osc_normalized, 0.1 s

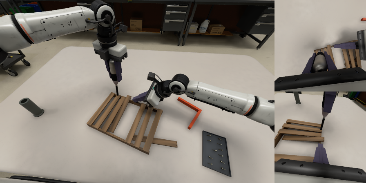R 510 58 41, 22 65 -72, 95 -31 1, 0. L 545 158 159, 4 0 -100, -40 -92 -1, 36. Base. Head 6 48. Camera 146 9 511, 67 7 -74, 11 -99 0

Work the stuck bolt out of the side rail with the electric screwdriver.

[0.000, 0.000, 0.000, 0.000, 0.000, 0.000, 1.00, 0.001, 0.000, 0.014, 0.000, 0.000, 0.000, 0.99, 0.000, 0.000, 0.000, 0.000, 0.000]
